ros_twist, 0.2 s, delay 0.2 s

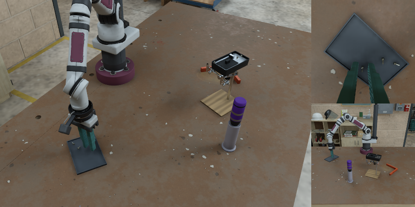R 184 -404 30, 0 1 -100, -100 -1 0, 17. Camera 682 -855 767, -37 66 -66, 87 49 1

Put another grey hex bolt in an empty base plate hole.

twist: {linear: {x: 0.000, y: 0.000, z: -0.014}, angular: {x: 0.00, y: 0.00, z: -0.11}}
gripper: {position: 0.012}
